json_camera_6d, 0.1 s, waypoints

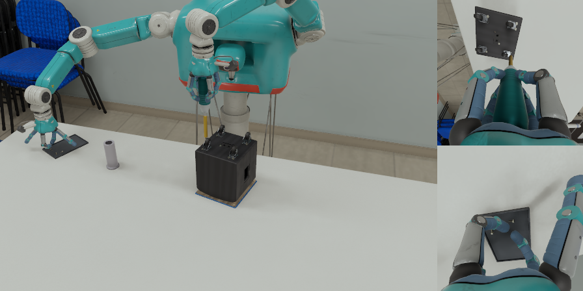R -647 0 1668, 1 84 55, 11 -54 83, 8, tips 0 -11 111, 96 0 108, 0 11 111, -96 0 109. L -41 -145 1260, 2 84 55, 45 48 -75, 26, tips 0 20 122, 20 0 122, 0 -20 122, -21 0 122. Base. Camera 1693, -1 -84 -55
{"right": {"position": [-0.647, 0.000, 1.668], "rotation": [-0.994, -0.054, 0.097, 0.111, -0.544, 0.832], "gripper": 0.008, "thumb": [0.000, -0.011, 0.111], "index": [0.096, 0.000, 0.108], "middle": [0.000, 0.011, 0.111], "ring": [-0.096, 0.000, 0.109]}, "left": {"position": [-0.041, -0.145, 1.260], "rotation": [0.893, -0.258, 0.368, 0.449, 0.484, -0.751], "gripper": 0.026, "thumb": [0.000, 0.020, 0.122], "index": [0.020, 0.000, 0.122], "middle": [0.000, -0.020, 0.122], "ring": [-0.021, 0.000, 0.122]}, "base": [0.000, 0.000, 0.000]}

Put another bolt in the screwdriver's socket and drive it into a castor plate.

{"right": {"position": [-0.646, -0.001, 1.667], "rotation": [-0.994, -0.050, 0.092, 0.105, -0.545, 0.832], "gripper": 0.008, "thumb": [0.000, -0.010, 0.111], "index": [0.096, 0.000, 0.108], "middle": [0.000, 0.011, 0.111], "ring": [-0.096, 0.000, 0.108]}, "left": {"position": [-0.040, -0.137, 1.265], "rotation": [0.893, -0.258, 0.368, 0.449, 0.484, -0.751], "gripper": 0.011, "thumb": [0.001, -0.010, 0.102], "index": [-0.022, 0.003, 0.084], "middle": [0.002, 0.019, 0.091], "ring": [0.019, 0.003, 0.089]}, "base": [-0.001, 0.000, 0.000]}
